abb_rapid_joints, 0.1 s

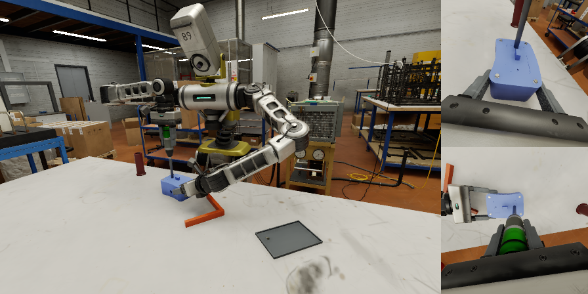R joints 96 24 -85 117 -83 95 -88, 335 -38 209, 2 -1 -100, 2 -100 1, 35. L joints 58 44 -91 91 -40 52 -99, 354 36 40, -31 -85 -42, -94 34 0, 81. Torso joints 370. Base. Camera 934 491 406, -86 -44 -28, -44 90 -5
T_ROB_R: MoveAbsJ [95.6,23.8,-84.8,116.5,-82.8,95.0,-88.0], vmax, fine, tool0;
T_ROB_R: g_MoveTo 34.6;
T_ROB_L: MoveAbsJ [58.0,43.6,-91.0,91.5,-40.2,51.8,-99.1], vmax, fine, tool0;
T_ROB_L: g_MoveTo 81.0;
Set_torso [370.0];
Set_base [0.0,0.0,0.0];

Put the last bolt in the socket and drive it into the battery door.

T_ROB_R: MoveAbsJ [95.3,23.9,-84.9,116.6,-83.0,94.7,-88.1], vmax, fine, tool0;
T_ROB_R: g_MoveTo 24.5;
T_ROB_L: MoveAbsJ [57.9,43.6,-91.1,91.3,-40.4,51.8,-99.3], vmax, fine, tool0;
T_ROB_L: g_MoveTo 71.1;
